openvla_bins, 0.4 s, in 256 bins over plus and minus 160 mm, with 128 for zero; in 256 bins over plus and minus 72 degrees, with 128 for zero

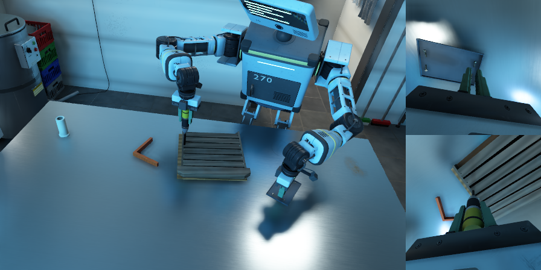R -74 -66 1285, -8 77 63, 94 27 -21, 32. L 314 229 1189, -7 78 62, -58 47 -66, 11. Base. Camera 937, 7 -78 -63

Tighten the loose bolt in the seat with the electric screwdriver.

150 104 109 128 128 128 34 128 128 128 128 128 128 25 128 128 128
